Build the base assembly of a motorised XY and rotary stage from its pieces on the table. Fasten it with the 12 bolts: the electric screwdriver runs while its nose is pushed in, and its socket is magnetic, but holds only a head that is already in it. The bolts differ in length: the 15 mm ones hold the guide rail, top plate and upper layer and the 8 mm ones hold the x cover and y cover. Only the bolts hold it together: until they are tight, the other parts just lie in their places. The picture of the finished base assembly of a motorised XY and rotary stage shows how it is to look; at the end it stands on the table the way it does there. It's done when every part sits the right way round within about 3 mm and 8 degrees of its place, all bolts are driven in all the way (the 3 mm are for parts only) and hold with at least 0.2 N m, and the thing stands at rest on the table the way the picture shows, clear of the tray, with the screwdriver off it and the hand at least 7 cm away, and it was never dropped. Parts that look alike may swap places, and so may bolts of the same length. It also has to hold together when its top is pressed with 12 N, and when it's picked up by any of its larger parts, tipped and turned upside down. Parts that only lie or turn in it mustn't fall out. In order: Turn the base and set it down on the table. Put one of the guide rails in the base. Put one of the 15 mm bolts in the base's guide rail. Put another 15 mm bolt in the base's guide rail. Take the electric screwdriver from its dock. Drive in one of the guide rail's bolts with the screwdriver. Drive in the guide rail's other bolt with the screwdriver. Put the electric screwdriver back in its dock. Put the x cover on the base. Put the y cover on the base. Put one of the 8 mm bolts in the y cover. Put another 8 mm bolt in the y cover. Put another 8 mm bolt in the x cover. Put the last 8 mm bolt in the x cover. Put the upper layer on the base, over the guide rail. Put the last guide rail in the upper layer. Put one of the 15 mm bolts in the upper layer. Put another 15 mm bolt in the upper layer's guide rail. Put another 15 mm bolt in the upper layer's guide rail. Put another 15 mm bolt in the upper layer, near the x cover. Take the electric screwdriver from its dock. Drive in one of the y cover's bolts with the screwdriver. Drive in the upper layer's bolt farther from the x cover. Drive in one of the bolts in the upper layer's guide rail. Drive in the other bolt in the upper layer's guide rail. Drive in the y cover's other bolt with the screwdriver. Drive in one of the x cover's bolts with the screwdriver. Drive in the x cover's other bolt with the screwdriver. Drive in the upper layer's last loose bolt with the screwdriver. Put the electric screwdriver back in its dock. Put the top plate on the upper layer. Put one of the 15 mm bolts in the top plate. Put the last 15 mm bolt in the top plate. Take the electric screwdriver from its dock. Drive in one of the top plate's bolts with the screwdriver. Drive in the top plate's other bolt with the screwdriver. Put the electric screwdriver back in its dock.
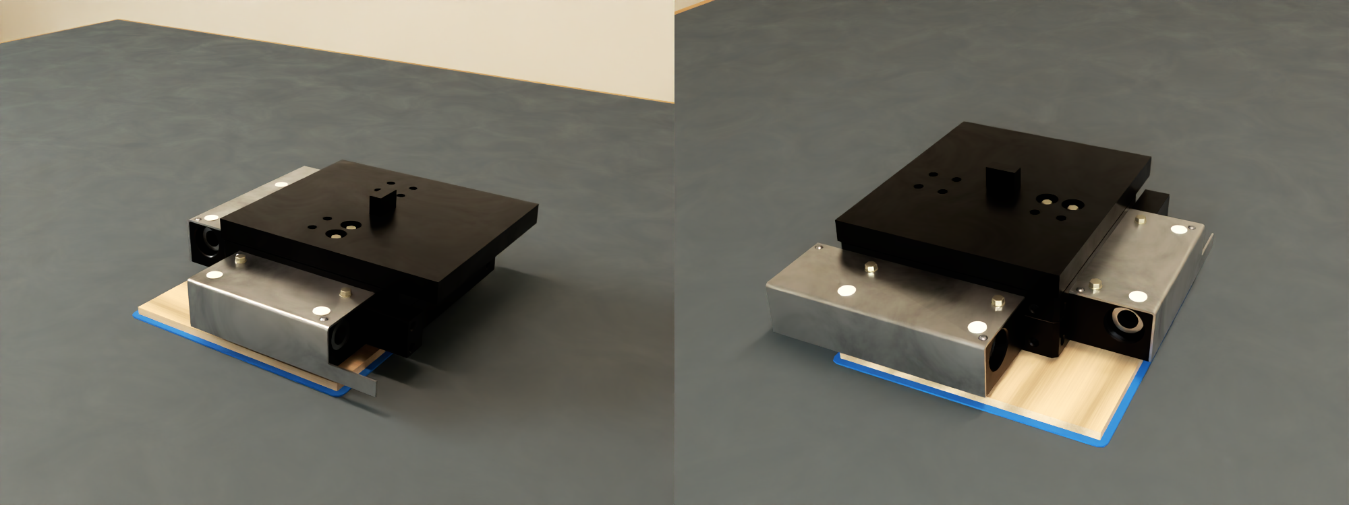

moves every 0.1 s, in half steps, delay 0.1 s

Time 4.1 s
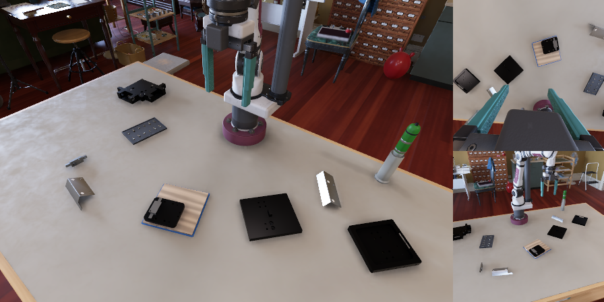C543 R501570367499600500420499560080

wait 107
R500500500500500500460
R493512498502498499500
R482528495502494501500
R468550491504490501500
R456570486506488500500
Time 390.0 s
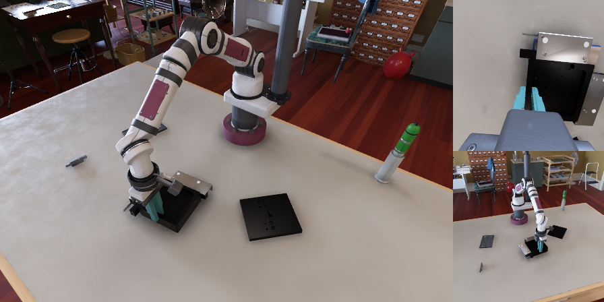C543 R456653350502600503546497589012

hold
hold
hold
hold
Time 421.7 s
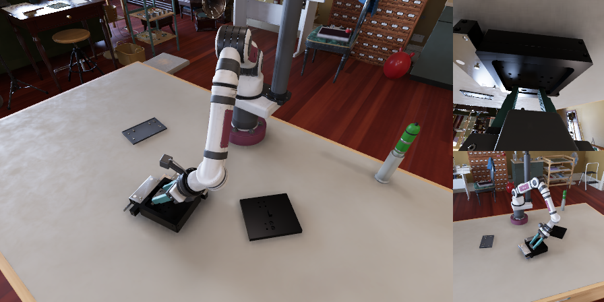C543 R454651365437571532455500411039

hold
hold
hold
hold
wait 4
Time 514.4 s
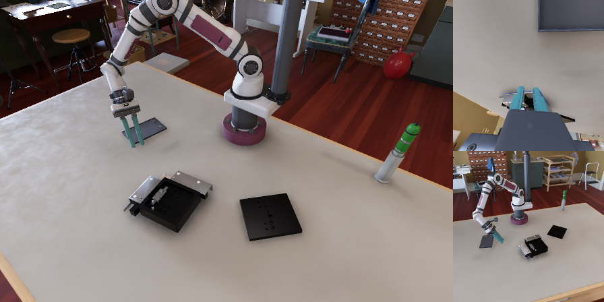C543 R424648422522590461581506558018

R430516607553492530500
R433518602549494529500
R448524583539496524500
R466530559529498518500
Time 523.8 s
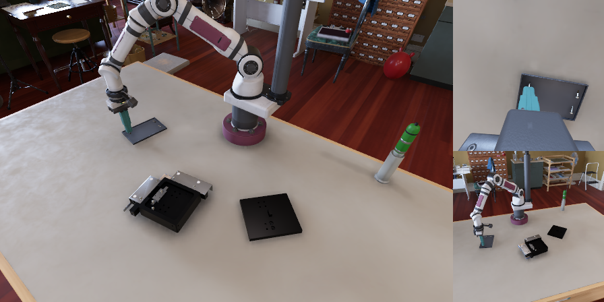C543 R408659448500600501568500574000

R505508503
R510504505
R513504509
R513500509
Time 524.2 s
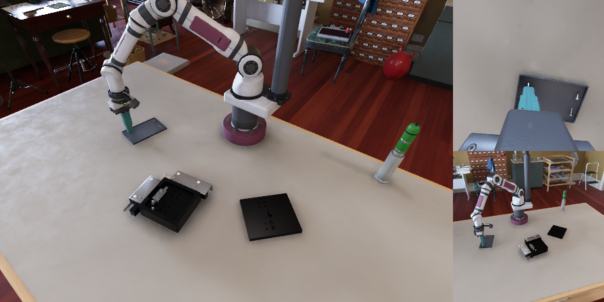C543 R410660449500600500568500573000

R508494506
R502488501499500498518
R502484493
R501484489500500500500
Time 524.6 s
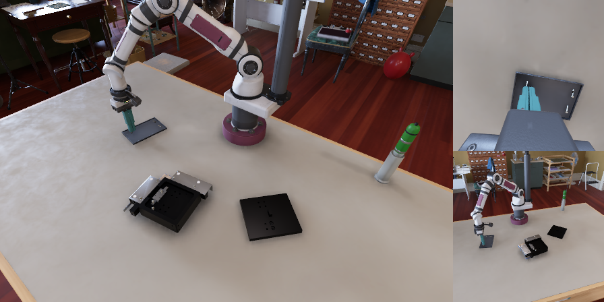C543 R411658449500600500568500573015

R500490492
hold
hold
hold
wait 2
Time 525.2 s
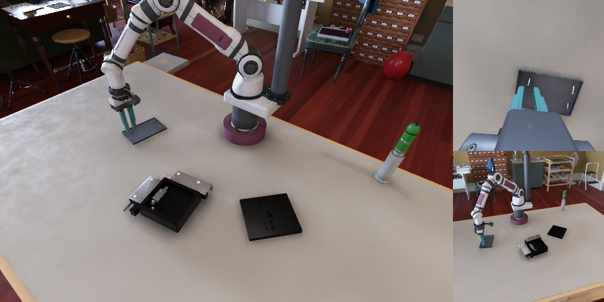C543 R411657448500600500568500573018

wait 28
R500502500500500500494
R500504500500504500500
R500508500500508500500
R500512500500512500500
R498514501500514500500
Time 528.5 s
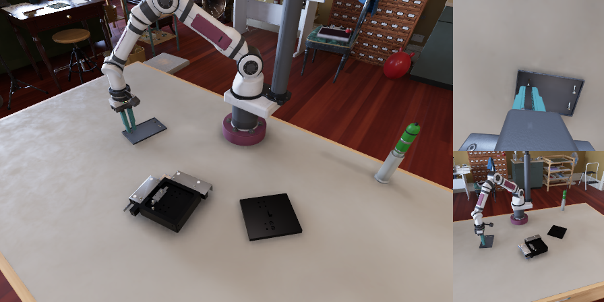C543 R411658448500600500572500570012

R498514501500510500500
R500512500500506500500
R500512500
R500510500
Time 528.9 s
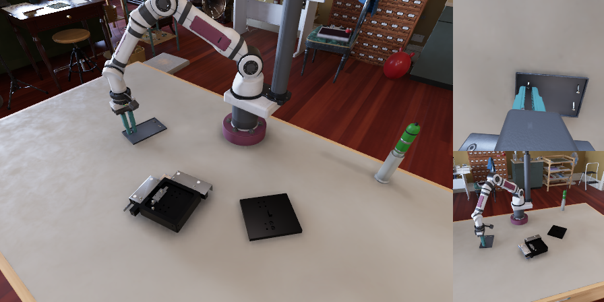C543 R411661448500600500575500566012

R500506500
hold
R500502500500502500488
hold
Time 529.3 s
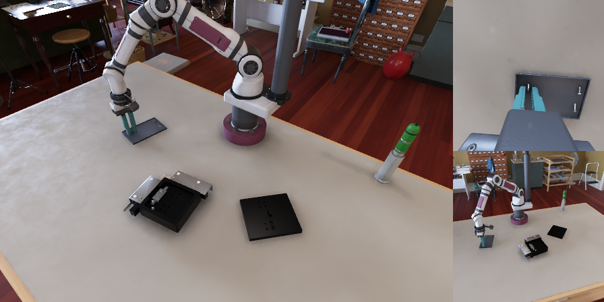C543 R411662448500600500576500565012

hold
hold
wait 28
R500492500
R500476500
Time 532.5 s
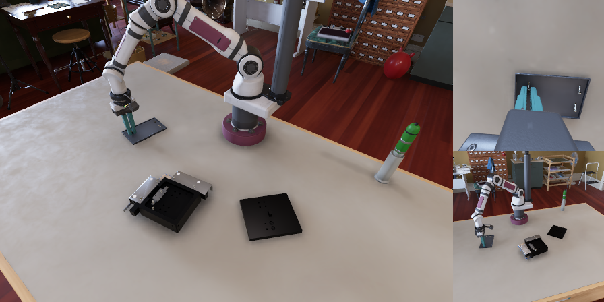C543 R411661448500600500576500565006

R508460491495500497500
R520452477489500491500
R540458452476502484500
R561470425463504476500
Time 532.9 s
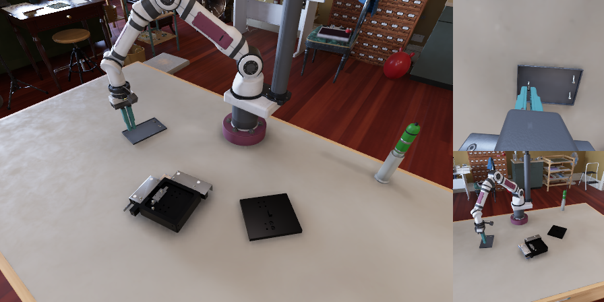C543 R415652443505600492576501565006

R572480409451506469500
R574482402442510468500
R573482402438514467500
R571482409438516467500
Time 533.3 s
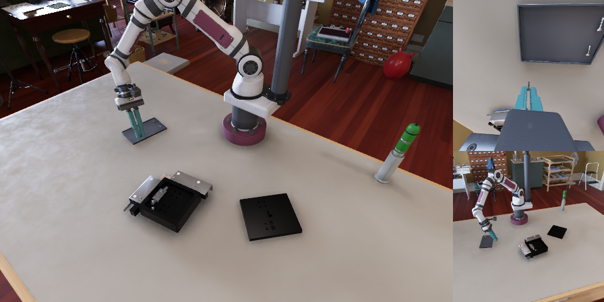C543 R432648421525583450583508556006

R570484414438518469500
R567484417440522468500
R563484418444526467500
R563484418446530466500
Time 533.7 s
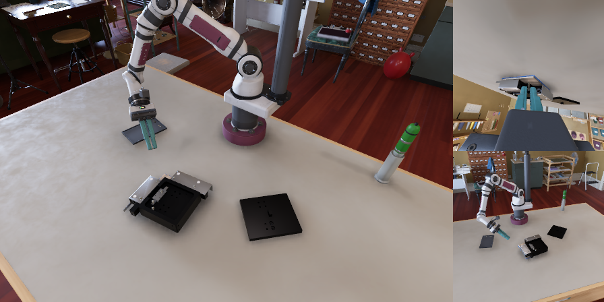C543 R445645405530553421591509540006

R565484417450532467500
R563484418459532469500
R564486416469530474500
R565486413477526480500
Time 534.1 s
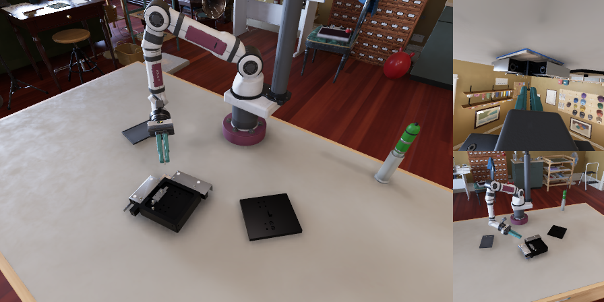C543 R460642384516519403599496515006

R563488418484520490500
R561488425492514500500
R549498441495510506500
R536514460498506507500
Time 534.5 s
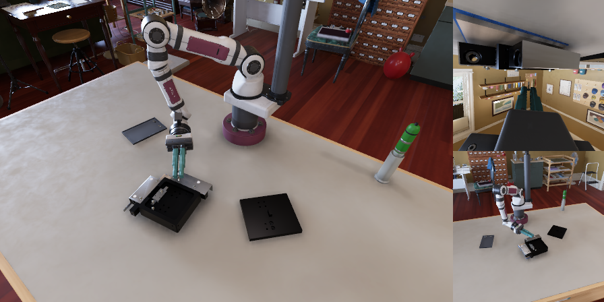C543 R471640371507514401600496506006

R520528477500502506500
R509534489
R503528497
R502518499
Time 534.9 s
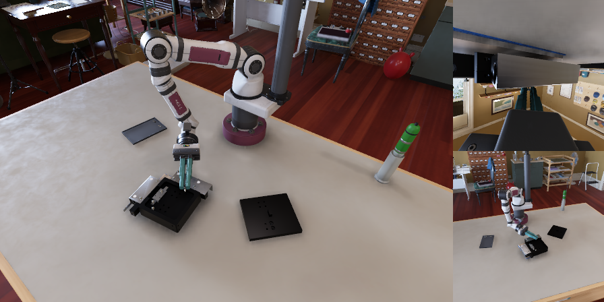C543 R473646367506514401600499506006

R501508502
hold
R500500500
hold
hold
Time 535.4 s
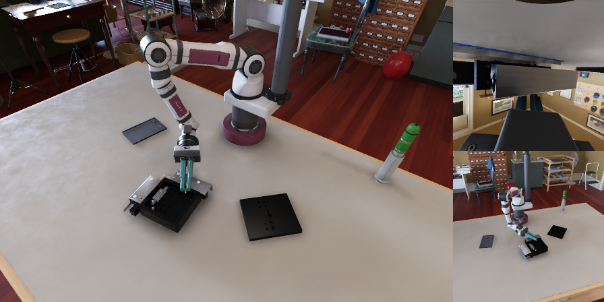C543 R473647368506514401600499505006

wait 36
R501504502496500501500
R501506502
R501504502499500502500
R500502500
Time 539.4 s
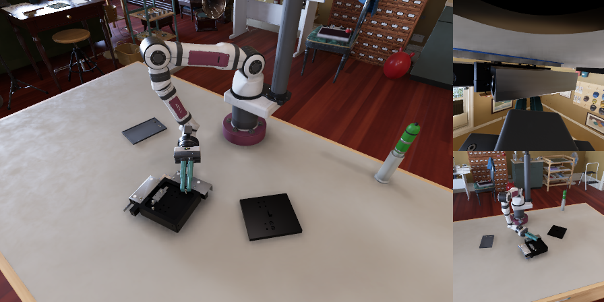C543 R473648368505513401600500506006

hold
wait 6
R500502500
hold
hold
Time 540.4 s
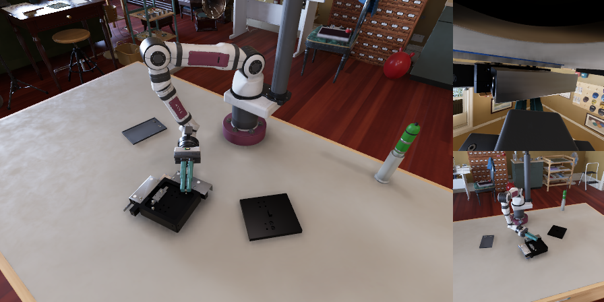C543 R473648368505513401600500506006

hold
hold
hold
R500502500
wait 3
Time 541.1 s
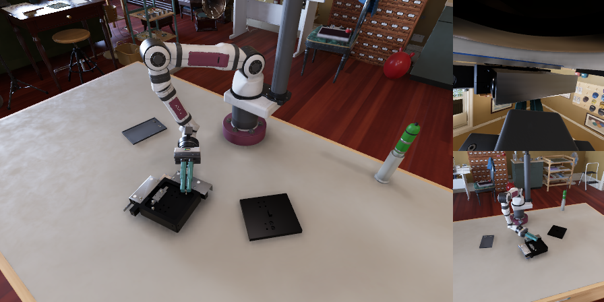C543 R473648368505513401600500506006

hold
hold
hold
hold
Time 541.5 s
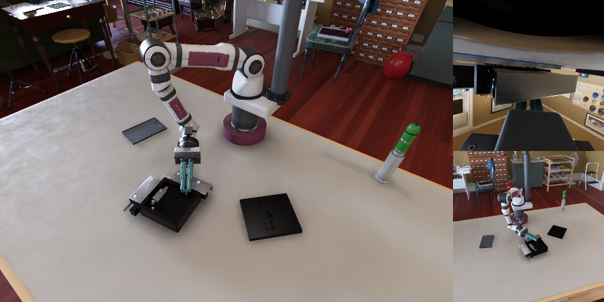C543 R473648368505513401600500506006

hold
hold
hold
hold
hold
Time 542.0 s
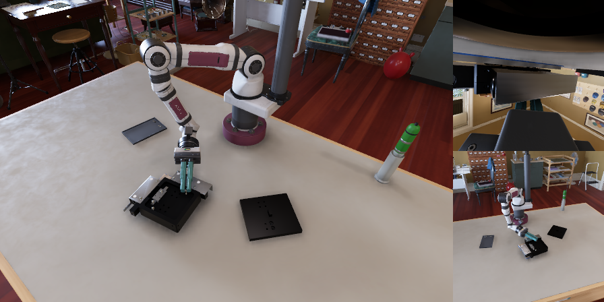C543 R473648368505513401600500506006

hold
R500502500
hold
hold
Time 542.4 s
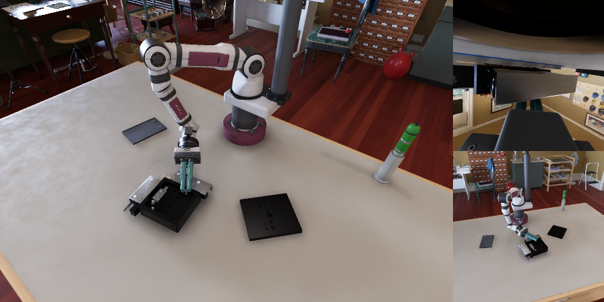C543 R473648368506512401600500506006

R500502500500500500500
hold
hold
hold
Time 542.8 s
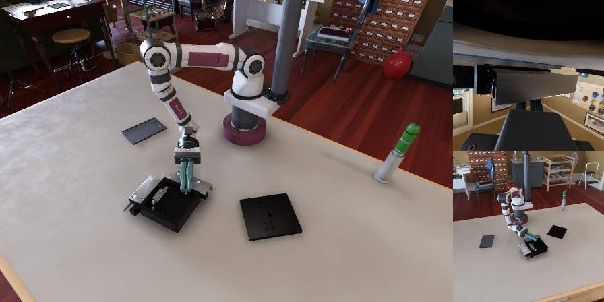C543 R473648368506512401600501506006

hold
hold
hold
hold
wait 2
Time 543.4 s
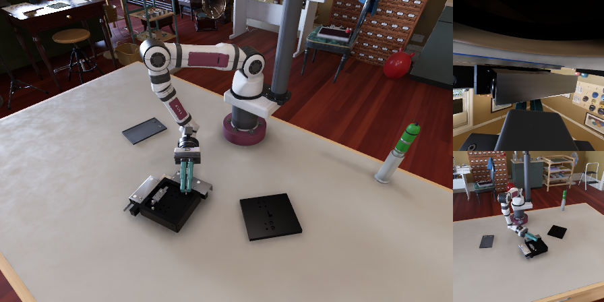C543 R473648368506512401600501506006

R500498500
R499494498502500501500
R499494498
hold
hold
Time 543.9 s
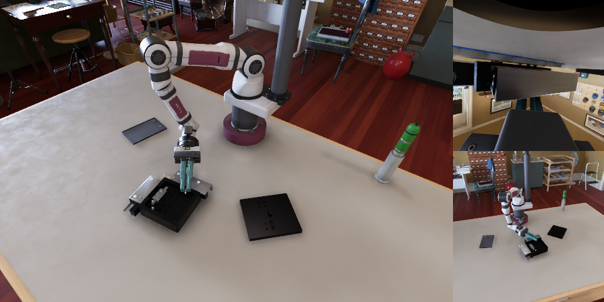C543 R473648368506513401600501506006

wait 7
R500502500
hold
hold
hold
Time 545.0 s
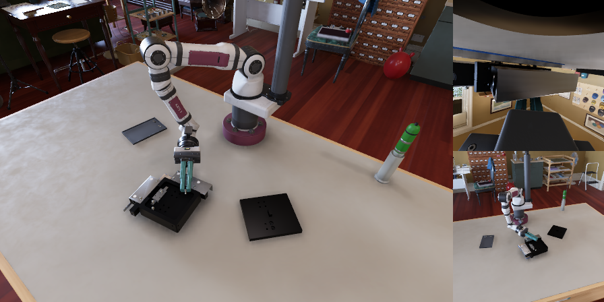C543 R473648368506513401600501506006

hold
R500502500
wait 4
R500502500
hold
R500502500
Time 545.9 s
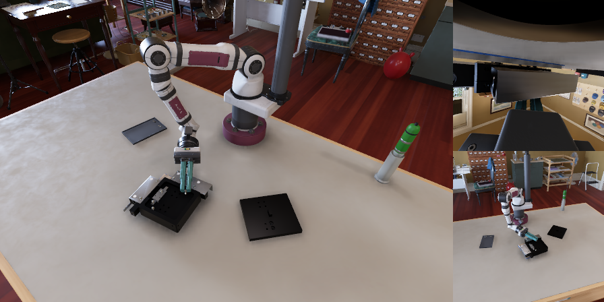C543 R473648368506513401600501506006

hold
hold
hold
hold
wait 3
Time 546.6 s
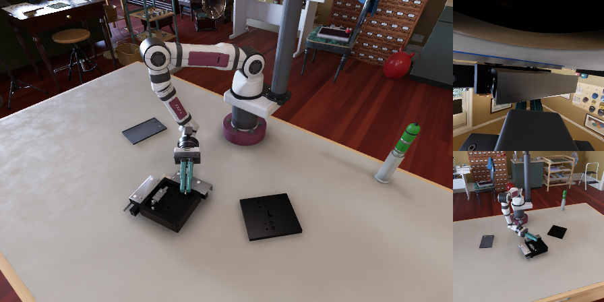C543 R473648368506513401600501506006

hold
hold
hold
hold
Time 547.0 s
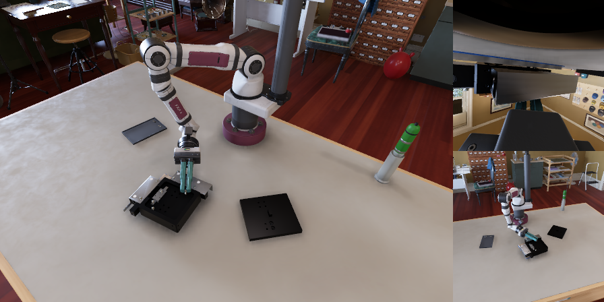C543 R473648368506513401600501506006

R500502500
hold
hold
hold
hold
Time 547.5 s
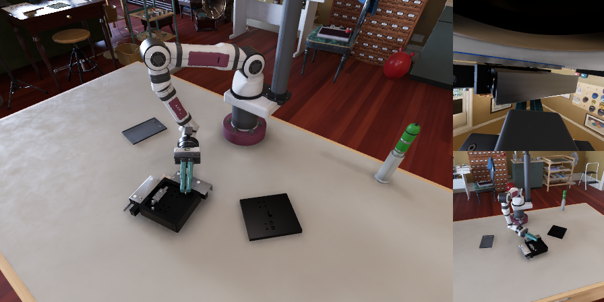C543 R473648368506513401600501506006

hold
hold
hold
hold
hold
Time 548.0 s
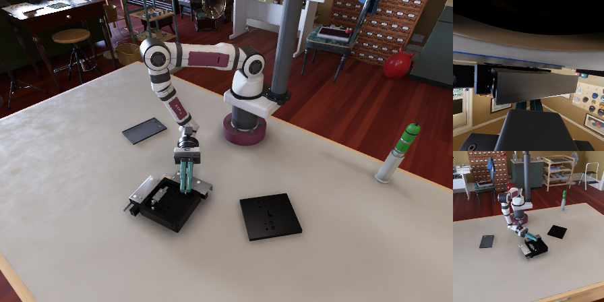C543 R473648368506513401600501506006

hold
hold
hold
hold
